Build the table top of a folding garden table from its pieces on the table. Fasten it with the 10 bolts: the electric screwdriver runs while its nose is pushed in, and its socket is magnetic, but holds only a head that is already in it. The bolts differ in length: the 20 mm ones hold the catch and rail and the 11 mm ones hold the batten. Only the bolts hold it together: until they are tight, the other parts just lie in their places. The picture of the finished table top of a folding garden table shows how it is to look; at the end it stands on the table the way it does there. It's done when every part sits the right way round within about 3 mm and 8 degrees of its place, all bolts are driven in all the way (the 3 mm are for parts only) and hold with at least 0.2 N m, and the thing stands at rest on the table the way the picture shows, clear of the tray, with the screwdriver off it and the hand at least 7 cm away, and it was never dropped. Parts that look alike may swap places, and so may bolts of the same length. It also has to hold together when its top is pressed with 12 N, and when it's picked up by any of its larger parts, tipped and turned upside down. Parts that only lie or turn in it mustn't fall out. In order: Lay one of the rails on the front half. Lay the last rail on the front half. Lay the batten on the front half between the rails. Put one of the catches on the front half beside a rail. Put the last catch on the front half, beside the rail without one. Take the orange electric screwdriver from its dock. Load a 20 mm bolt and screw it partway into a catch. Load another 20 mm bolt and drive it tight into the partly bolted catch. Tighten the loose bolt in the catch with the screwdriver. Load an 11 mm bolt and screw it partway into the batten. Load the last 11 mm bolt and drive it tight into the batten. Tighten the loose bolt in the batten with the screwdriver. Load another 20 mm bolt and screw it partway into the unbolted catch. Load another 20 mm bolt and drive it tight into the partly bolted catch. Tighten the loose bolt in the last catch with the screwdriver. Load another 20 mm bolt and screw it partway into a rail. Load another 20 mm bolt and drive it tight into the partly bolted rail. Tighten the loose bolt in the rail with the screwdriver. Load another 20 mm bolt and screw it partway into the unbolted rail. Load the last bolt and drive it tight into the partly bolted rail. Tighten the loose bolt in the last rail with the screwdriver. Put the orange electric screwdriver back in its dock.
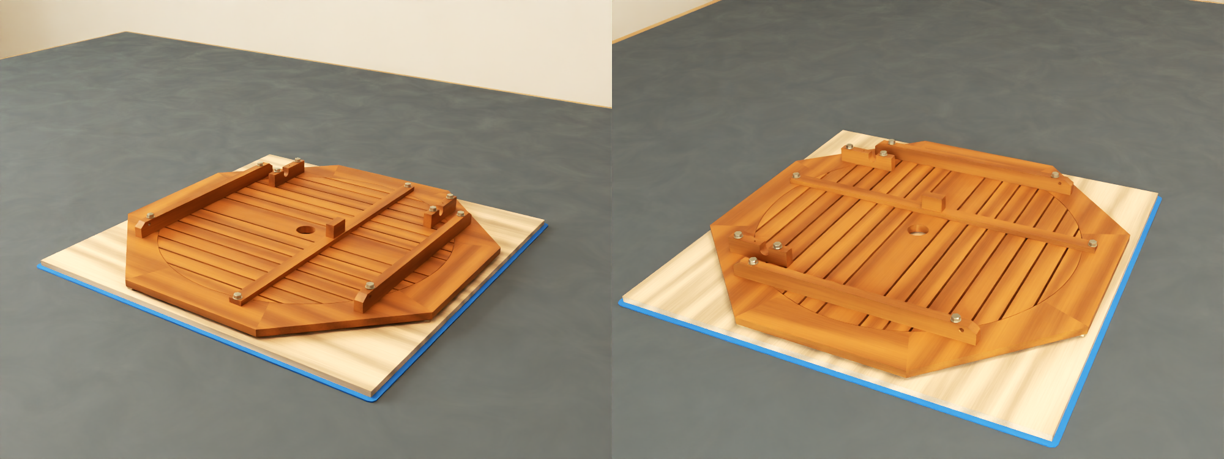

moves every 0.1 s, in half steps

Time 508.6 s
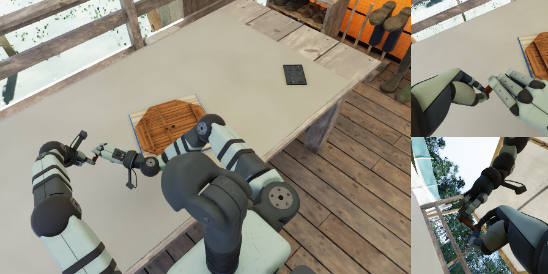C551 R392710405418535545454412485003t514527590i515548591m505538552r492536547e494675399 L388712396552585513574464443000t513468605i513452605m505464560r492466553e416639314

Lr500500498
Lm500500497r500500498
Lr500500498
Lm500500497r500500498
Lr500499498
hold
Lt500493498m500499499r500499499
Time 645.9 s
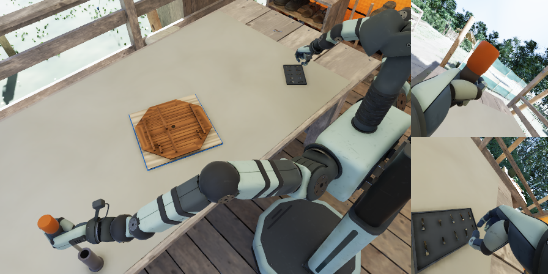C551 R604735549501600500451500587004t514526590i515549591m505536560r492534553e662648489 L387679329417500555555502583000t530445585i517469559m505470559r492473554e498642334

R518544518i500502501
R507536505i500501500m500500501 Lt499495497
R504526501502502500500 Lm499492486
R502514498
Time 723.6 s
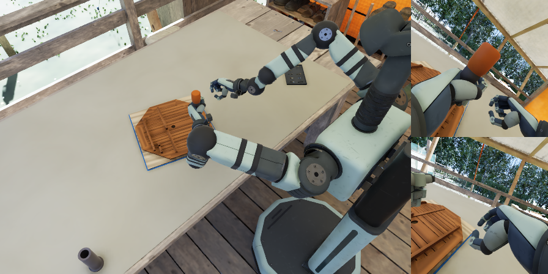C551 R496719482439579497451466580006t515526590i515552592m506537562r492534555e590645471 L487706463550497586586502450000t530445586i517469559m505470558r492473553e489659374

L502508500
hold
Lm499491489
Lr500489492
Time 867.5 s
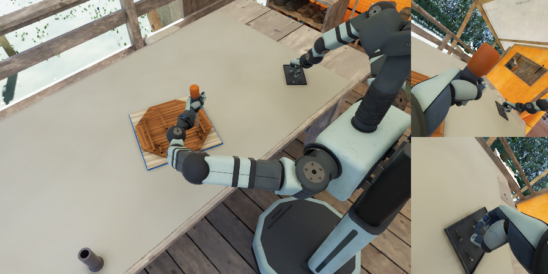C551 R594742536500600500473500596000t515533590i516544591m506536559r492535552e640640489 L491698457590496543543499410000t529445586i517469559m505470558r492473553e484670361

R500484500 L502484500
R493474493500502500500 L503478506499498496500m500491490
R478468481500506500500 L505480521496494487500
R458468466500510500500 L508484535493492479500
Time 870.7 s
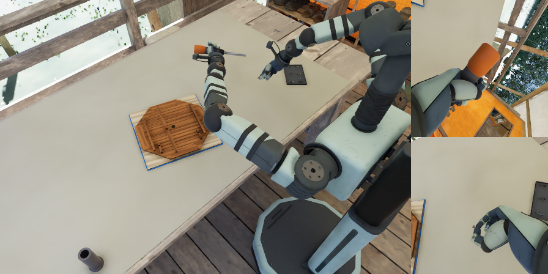C551 R546719503433559456507564576000t515533590i516544591m506537559r492535552e637640490 L497679524508450586509414449000t529444584i517469559m505470558r492473553e500665400

hold
Lt498496498
hold
Lm500491489
hold
hold
hold
Lt499496498
hold
hold
hold
hold
Lm500491488
hold
hold
hold
hold
hold
Lt498495497
hold
hold
hold
Lt498495496
hold
Lm500491489r500490492
hold
hold
hold
hold
Lt499496498
hold
Lr499490492
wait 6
Lt499496497
hold
hold
hold
hold
Lr499490492
hold
hold
hold
hold
hold
L504500499498500502500
L510506501496504503500
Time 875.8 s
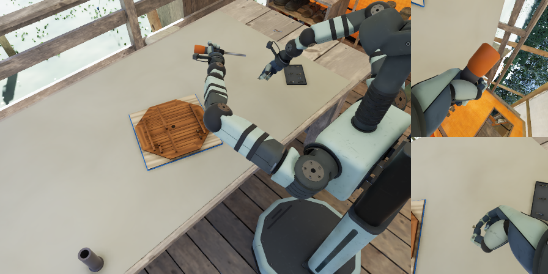C551 R546719503433560456507564576000t515533590i516544591m506537559r492535552e637640490 L498680524509450586510414450000t529445585i517469559m505470558r492473553e500665401

L518518504493508507500
L523530507493512509500
L531542510490518513500
L539552513486520516500
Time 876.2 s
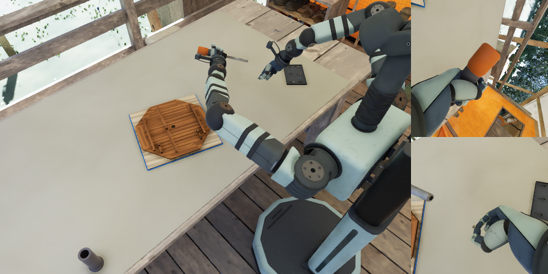C551 R546719503433560456507564576000t515533590i516544591m506537559r492535552e637640490 L503686526520456588511412453000t529445585i517469559m505470558r492473553e501667403

L543556514486520518500t500496498
L541550511488520517500
L540540503491514511500
L539528495493508507500
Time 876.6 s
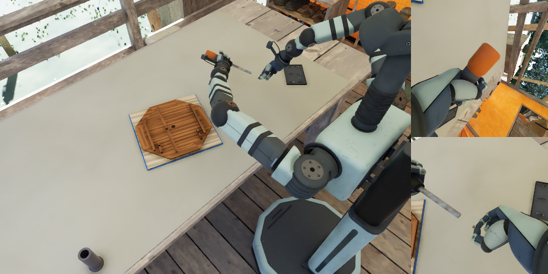C551 R546719503433560456507564576000t515533590i516544591m506537559r492535552e637640490 L512698529536467587515410459000t530445586i517469559m505470558r492473553e505670408

L532514490
L524506489
L513502492
L505498495t498496497
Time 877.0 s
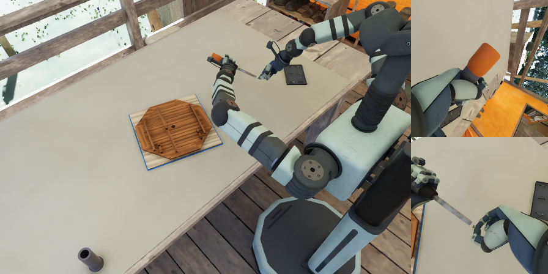C551 R546719503433560456507564576000t515533590i516544591m506537559r492535552e637640490 L517701527538469587516410460000t530445586i517469559m505470558r492473553e505670408

hold
hold
hold
hold
hold
hold
hold
hold
Lm500491490
Lt499497498
hold
hold
hold
Lm500491489
hold
hold
hold
hold
hold
hold
Lt499496499
hold
hold
hold
Lt499496497
Li501493488m501491489
Lt499496496
hold
hold
Lm500491489
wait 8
Lt498497499
hold
hold
hold
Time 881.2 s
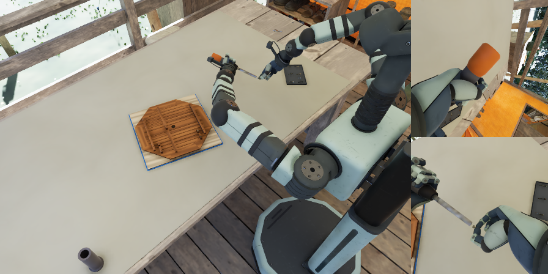C551 R546719503433560456507564576000t515533590i516544591m506537559r492535552e637640490 L517701527538469587516410460000t529445586i517469559m505470558r492473553e505670408

Lt499496498m500491488
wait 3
Lt499496497
hold
R500498498
R498496500
R498496500
R496496499500498500500
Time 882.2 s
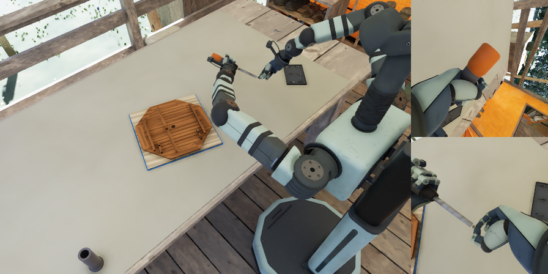C551 R546718503433560456507564576000t515533590i516544591m506536559r492535552e637640490 L517701527538469587516410460000t529445586i516469559m505470558r492473553e505670408

R498498500 Lt499496497
R498498500 Lm500491489
hold
hold
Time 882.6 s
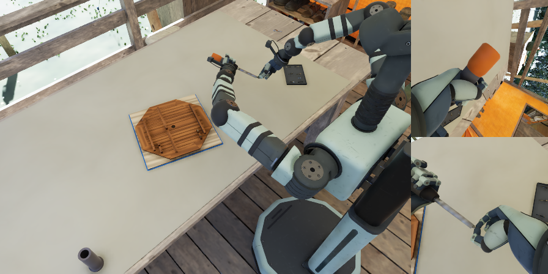C551 R545718504433559456507564576000t515533590i516544591m506537559r492535552e636640490 L517701527538469587516410460000t529445585i516469559m505470558r492473553e505670408

R498496498
hold
hold
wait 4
Lt499496498
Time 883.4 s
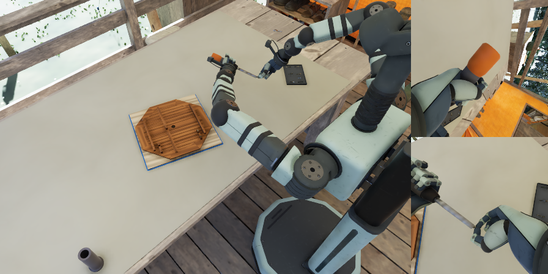C551 R545718504433559456507564576000t514533590i516544591m506537559r492535552e636640490 L517701527538469587516410460000t530445585i516469559m505470558r492473553e505670408

hold
hold
hold
Lt499496498i502493488
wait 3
Lt499498499
Lt499499499
hold
Lt499499499
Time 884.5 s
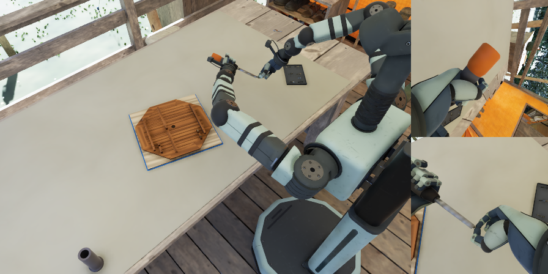C551 R545718504433559456507564576000t514533590i516544591m506537559r492535552e636640490 L517701527538469587516410460000t530447586i517469558m505470558r492473553e505670408

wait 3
Li501492488
hold
Lr498490492
Lt499498499
hold
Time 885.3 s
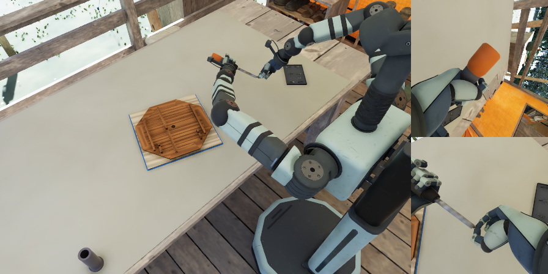C551 R545718504433559456507564576000t514533590i516544591m506537559r492535552e636640490 L517701527538469587516410460000t530447586i517469558m504470558r491473553e505670408

Lt499497499
Lr500490492
Lt498497498
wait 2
Lt499497498
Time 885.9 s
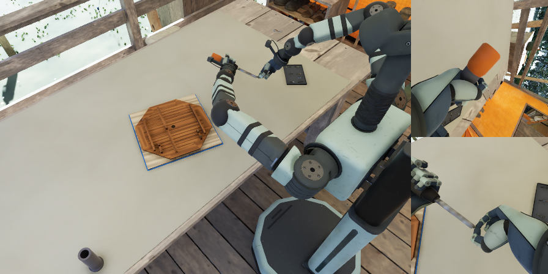C551 R545718504433559456507564576000t514533590i516544591m506537559r492535552e636640490 L517701527538469587516410460000t529446586i517469559m504470558r492473553e505670408

hold
Lt499496498
hold
hold
Lt498496498
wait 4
Lt499496497
hold
hold
hold
Lt498496497
hold
hold
hold
Lt499496498
hold
hold
R502500496
R504502497
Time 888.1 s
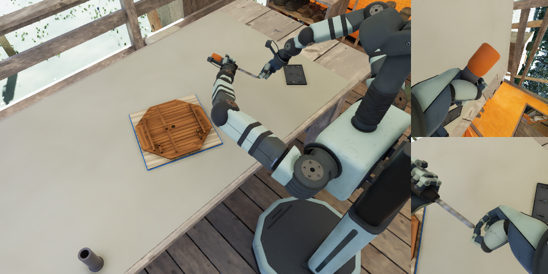C551 R545718504433559456507564576000t514533590i516544591m506537559r492535552e636640490 L517701527538469587516410460000t529445586i517469559m504470558r492473553e505670408

R507500495
R507500495 Lr500490492
Lm501491490
Lt498495497
hold
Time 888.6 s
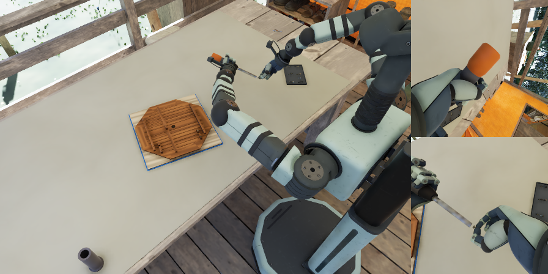C551 R546719504433559456507564576000t514533590i516544591m506537559r492535552e637640490 L517701527538469587516410460000t529445585i517469559m505470558r493473553e505670408

hold
hold
Li501493488m500491489
hold
hold
Lr499490492
Lm500491489
hold
hold
hold
Li502493488
hold
hold
Lt500498499
Lt500499500
hold
Lt499499499
hold
hold
hold
hold
Lr499490492
Li501493488
hold
hold
hold
hold
Lt499498499
Lt499497499m499491488
hold
hold
Lt498497498
Lm500491489
Lt498496498
Lm501491489
hold
Lt499496497
hold
hold
hold
hold
Lt498496497
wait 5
Lt499496498
hold
hold
hold
hold
R498498498
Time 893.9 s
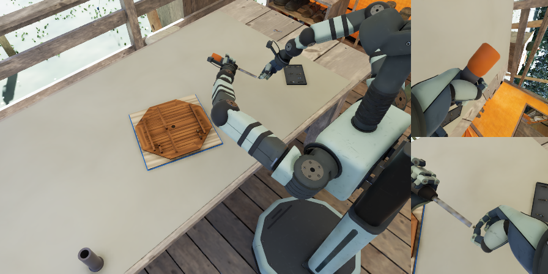C551 R546719504433559456507564576000t514533590i516544591m506537559r492535552e637640490 L517701527538469587516410460000t529445585i517469559m505470558r492473553e505670408

R496496498 Lt498495498
R496496498
R496496498502500502500
hold
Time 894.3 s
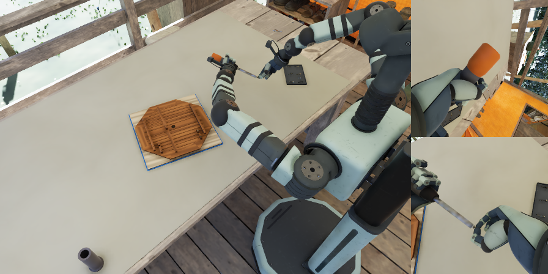C551 R545718504433559456506564577000t514533590i516544591m506537559r492535552e637640490 L517701527538469587516410460000t529446586i517469559m505470558r492473553e505670408

R499498496
R498498498 Lt498495496
hold
hold
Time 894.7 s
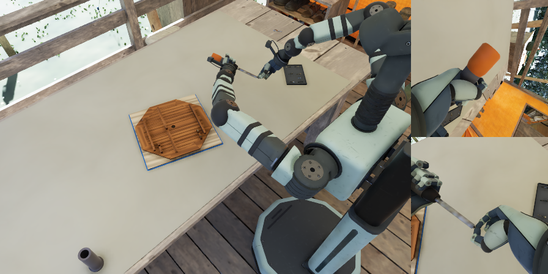C551 R545718504432559456506564577000t514533590i516544591m506537559r492535552e636640490 L517701527538469587516410460000t529445586i517469559m505470558r492473553e505670408

hold
hold
R498496498
hold
R501498496
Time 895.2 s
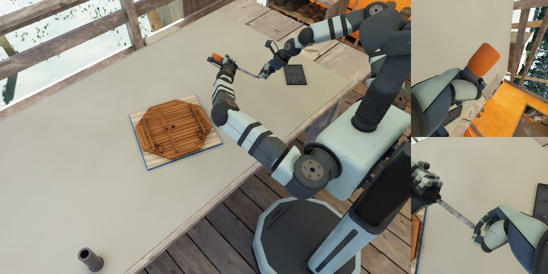C551 R545718504432559456506564577000t514533590i516544591m506537559r492535552e636640490 L517701527538469587516410460000t529445585i517469559m505470558r492473553e505670408

Lt499495497
hold
hold
R500498498
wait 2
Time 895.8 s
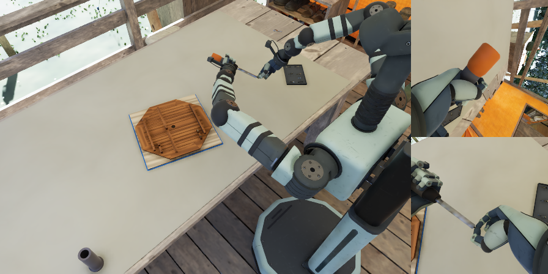C551 R545718504432559456506564577000t514533590i516544591m506537559r492535552e636640490 L517701527538468587516410460000t529445586i517469559m505470558r492473553e505670408

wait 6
Lt498495496
hold
hold
Lt498496497
hold
hold
hold
hold
Lt498496498
hold
hold
hold
hold
hold
Lt499496498
Lm500491490
hold
hold
hold
hold
Lm500491489
hold
hold
Lt498495497
hold
hold
Li501493487r499490491
Lt499495496
hold
hold
hold
Lt499496497
hold
hold
Li502493488r499490492
hold
Lt499496498
hold
hold
hold
hold
hold
Lr500489492
hold
hold
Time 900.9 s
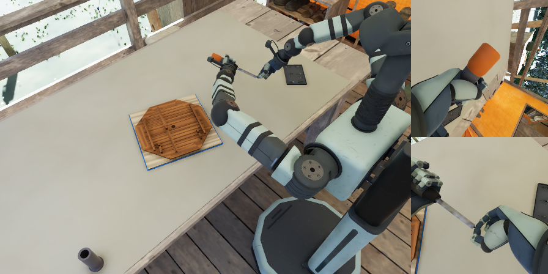C551 R545718504432559456506564577000t514533590i516544591m506537559r492535552e636640490 L517701527538469587516410460000t530446586i517469558m504470558r493473553e505670408

Lt499499499
Lt499500500
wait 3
Li501493488
hold
Lm501491488r499490492
hold
Rt501500500i500499500 Lt499498499
Rt500499500i500501500
Lt499497499
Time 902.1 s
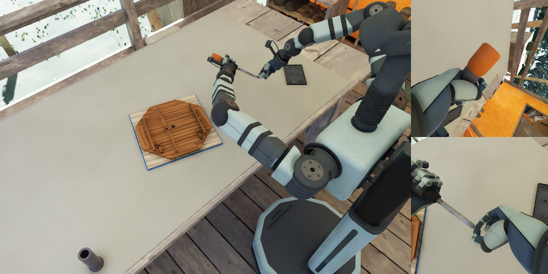C551 R545718504432559456506564577000t515532590i516545591m506537559r492535552e636640490 L517701527538469587516410460000t529446586i517469558m505470558r492473553e505670408

Rt500498500i500502500 Lm500491489
Rt500495500i499506500m500500502r500499502
Rt500494500i499507500
Rr500499503 Lt498496498
Rm500500502
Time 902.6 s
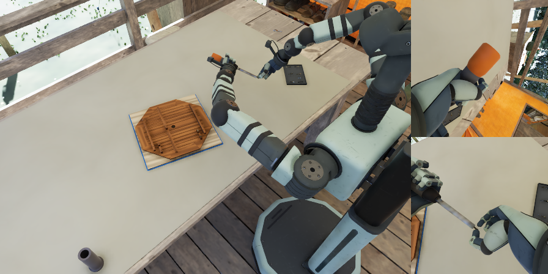C551 R545718504432559456506564577005t515527590i515552591m506537561r492534554e636640490 L517701527538469587516410460000t529446586i517469558m505470558r492473553e505670408

Lt498496497r499490492
Lm500491489
hold
hold
hold
Lt499496498
hold
hold
hold
hold
Lt498495497
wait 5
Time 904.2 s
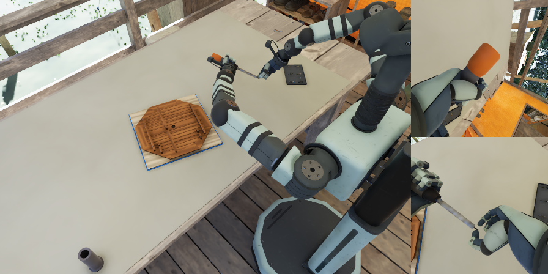C551 R545718504432559456506564577005t515526590i515552591m506536562r492534555e636640490 L517701527538469587516410460000t529445586i517469558m505470558r492473553e505670408

Lt498495496
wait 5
Lt499496498
hold
hold
hold
hold
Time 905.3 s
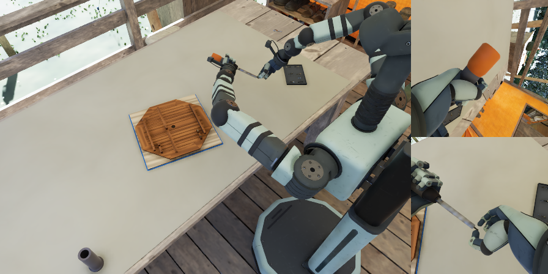C551 R545718504432559456506564577005t515526590i515552591m506536562r492534555e636640490 L517701527538469587516410460000t529445586i517469558m505470558r492473553e505670408

hold
hold
Lm499491489
hold
hold
Lt498495497
Lm500491489
hold
Lm501491489
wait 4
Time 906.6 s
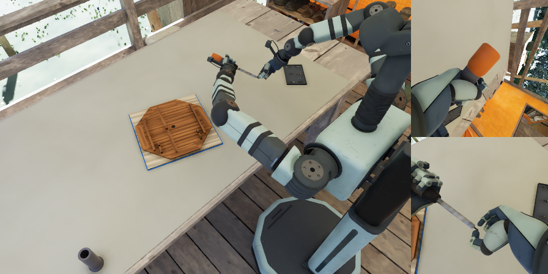C551 R545718504432559456506564577005t515526590i515552591m506536562r492534555e636640490 L517701527538469587516410460000t529445586i517469558m505470558r492473553e505670408

hold
hold
hold
hold
Lm500491490
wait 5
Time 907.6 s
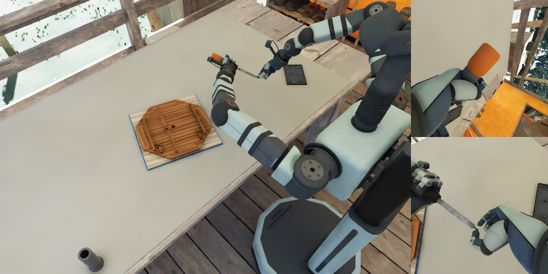C551 R545718504432559456506564577005t515526590i515552591m506536562r492534555e636640490 L517701527538469587516410460000t529445586i517469559m504470558r492473553e505670408

Lm500491489
hold
hold
Lt499495497
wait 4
Lr499489493
hold
hold
Lr499490492
Lt498495496
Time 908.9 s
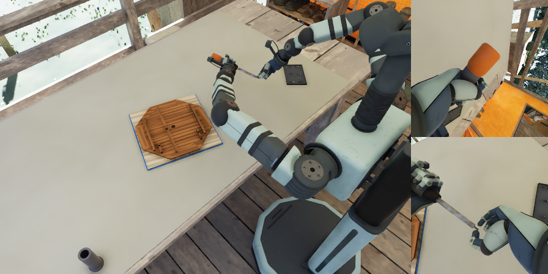C551 R545718504432559456506564577005t515526590i515552591m506536562r492534555e636640490 L517701527538469587516410460000t529445586i517469559m504470558r492472553e505670408

Lm501491489
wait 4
Lt498496498
Lm500491489
hold
hold
R502496498 L498496498t499496497
R508492503 L490494501
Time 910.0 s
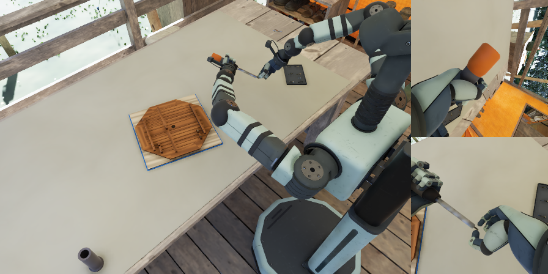C551 R545718504432559456506564577005t515526590i515552591m506536562r492534555e636640490 L517701527538469587516410460000t529445585i517469559m505470558r492472553e505670408

R510486503502498500500 L480490497500502502500r499490491
R498482498506496503500 L474490481503500508500
R479482487509492507500 L467490459504498517500t499496498
R451490470515486510500 L463490441507498523500
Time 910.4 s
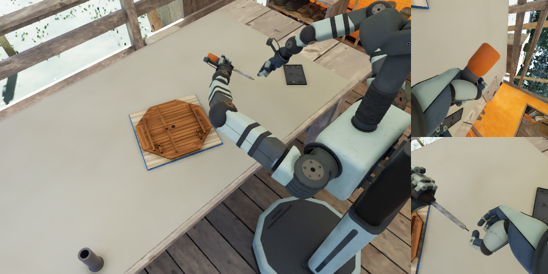C551 R545715504432559456503562578005t515526590i515552591m506536562r492534555e637639489 L513700525539469587520411459000t529445585i517469559m505470558r492473553e502668405

R431498459519482510500 L461488428509500527500
R417502453521480513500e434510500 L458492420508500529500m500491488
R414502451522480515500 L454494415510498532500
R414502451522480515500 L457496412510498534500e472478436
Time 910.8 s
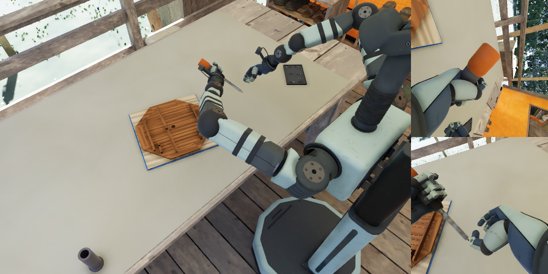C551 R529715496434560455487550585005t515526590i515552591m506536562r492534555e624640488 L504699510544472585538420454000t529445586i517469558m505470558r492473552e494662391

R416500451520480515500 L459492412510498534500
R416502451521482513500 L459490414510500532500
R416502451521482513500 L458492416510500532500
R414502449520480515500 L456492416510498532500i502492488r500489492
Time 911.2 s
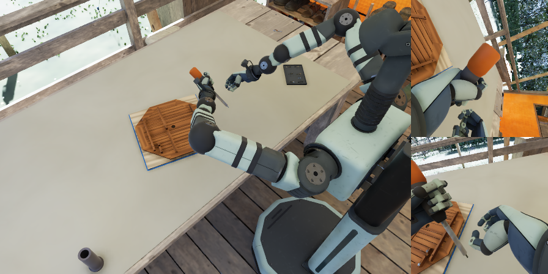C551 R508716484435560455468532589005t515526590i515552591m506536562r492534555e608643484 L493698489549477584558437449000t529445586i517469558m505470558r492473552e489659375

R418502451520480515500 L458490416510498532500m500491489
R423502454520482515500 L458490416508500533500
R429500459519482512500 L456492416508500533500t499498499
R442500466517486512500 L456492418510498532500t499499500
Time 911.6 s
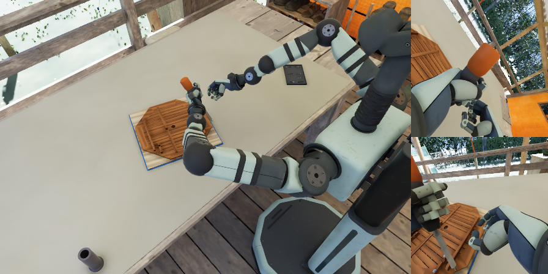C551 R490717474435561454453515587005t515526590i515552591m506536562r492534555e594648478 L483697471553484583572456446000t529445586i517469558m505470558r493473552e487659359

R455500474513488510500 L456494418510498532500t499500500
R472500484507492505500 L458494418510500534500
R485500492504496502500 L460494418510500534500
R495500495 L462492420510498532500
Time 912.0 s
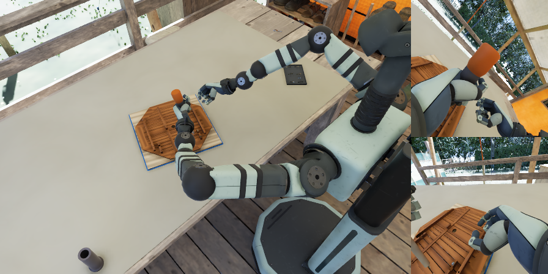C551 R483717471436561454447507584005t515526590i515552591m506536562r492534555e589651475 L474696455554489583580476445000t530447587i517469558m505470558r493473552e487662344

L463494425508498529500i501492489
R504496501500500502500 L470502436507500525500r499490493
L478510453506500519500
L489520474503500510500
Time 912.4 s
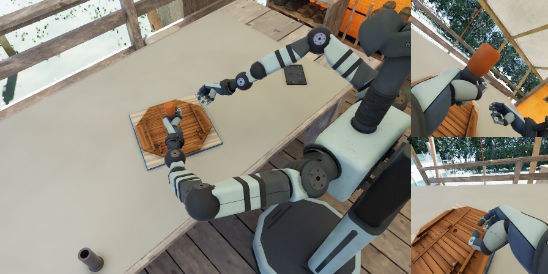C551 R482717470435561454446507584005t515526590i515552591m506536562r492534555e588652475 L466697440555495584583496445000t529447587i517469559m505470558r493473553e489667334

L497528490t499498499
L500524498500500502500t499497498
L502518500r499490492
hold
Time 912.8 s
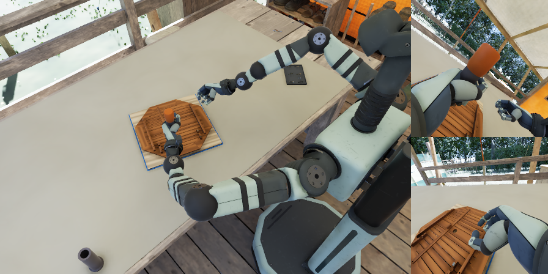C551 R482718470435561454446507584005t515526590i515552591m506536562r492534555e588652475 L465703438555496584584500445000t529446586i517469559m505470558r492473553e488670336

Lt499497498
hold
hold
Lt499497498
Lt499496498
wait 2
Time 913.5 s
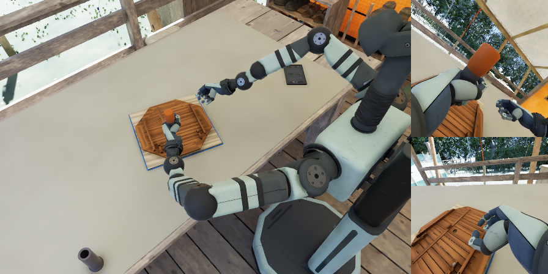C551 R482717470435561454446507584005t515526590i515552591m506536562r492534555e588652475 L465703438555496584584500445000t529446586i516469559m504470558r492473553e488670336

hold
Li501493488
Lt498496498
hold
hold
Lm500491490
hold
Lt499496497
hold
Lr498490492
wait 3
Lt498496497
Lr500490493
hold
Lm501491489
hold
Lt499496498r499490492
hold
Lm500491489
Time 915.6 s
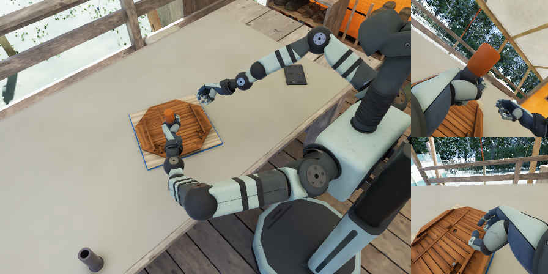C551 R482717470435561454446507584005t515526590i515552591m506536562r492534555e588652475 L465703438555496584584500445000t529445586i516469559m505470558r492472553e488670336

hold
Li502493488
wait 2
Lt500499499
L504500501
L504502501r500490492
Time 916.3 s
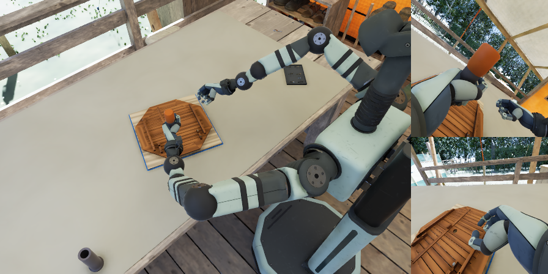C551 R482717470435561454446507584005t515526590i515552591m506536562r492534555e588652475 L465704438555496584584499445000t530446586i517469559m505470558r492472553e487670336

L502504500t499499500
L502504500
hold
L504500501m500491488
